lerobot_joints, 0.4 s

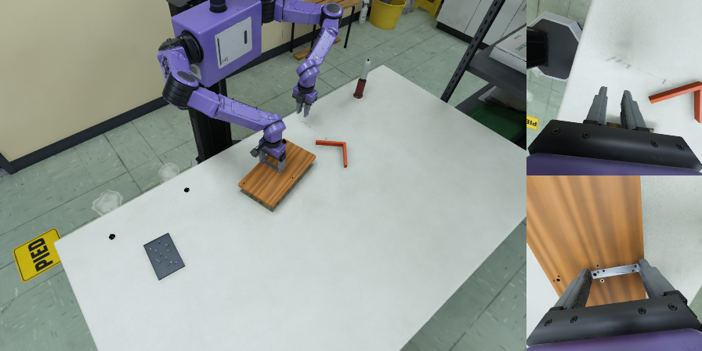R joints 109 36 47 99 -59 -67 -24, 504 -189 65, 0 0 -100, -100 -9 0, 81. L joints 87 40 81 113 -67 -97 19, 430 102 103, 0 0 -100, 100 9 0, 26. Torso joints 732. Base. Camera 1044 -839 1088, -41 45 -79, 74 67 0
{"right_j1.pos": 109.0, "right_j2.pos": 36.3, "right_j3.pos": 47.0, "right_j4.pos": 99.0, "right_j5.pos": -59.3, "right_j6.pos": -67.1, "right_j7.pos": -23.8, "right_grip.pos": 86, "left_j1.pos": 86.7, "left_j2.pos": 39.9, "left_j3.pos": 80.9, "left_j4.pos": 113.1, "left_j5.pos": -67.4, "left_j6.pos": -96.9, "left_j7.pos": 18.6, "left_grip.pos": 27, "t1.pos": 732.2, "forward.pos": 0.0, "left.pos": 0.0, "turn_left.pos": 0.0}

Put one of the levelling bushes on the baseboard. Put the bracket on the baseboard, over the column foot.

{"right_j1.pos": 109.0, "right_j2.pos": 36.1, "right_j3.pos": 46.9, "right_j4.pos": 98.8, "right_j5.pos": -58.8, "right_j6.pos": -67.6, "right_j7.pos": -23.8, "right_grip.pos": 100, "left_j1.pos": 86.7, "left_j2.pos": 39.9, "left_j3.pos": 80.9, "left_j4.pos": 113.1, "left_j5.pos": -67.4, "left_j6.pos": -96.9, "left_j7.pos": 18.6, "left_grip.pos": 27, "t1.pos": 732.1, "forward.pos": 0.0, "left.pos": 0.0, "turn_left.pos": 0.0}
